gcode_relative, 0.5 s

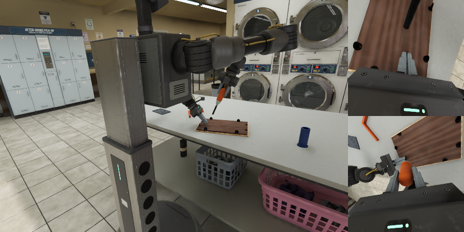R 505 -132 241, 0 39 -92, 20 -90 -38, 34. L 476 -35 43, 21 -62 -75, -95 -32 1, 2. Base. Camera -520 -654 492, 70 63 -32, 66 -75 -5

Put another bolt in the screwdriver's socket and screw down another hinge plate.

T1 G91 G1 X-39.5 Y-44.7 Z-18.8 A8.9 B9.9 C-14.8 S24.2
T2 G91 G1 X-11.4 Y-30.2 Z27.8 A-0.2 B-0.2 C-15.5 S0.4
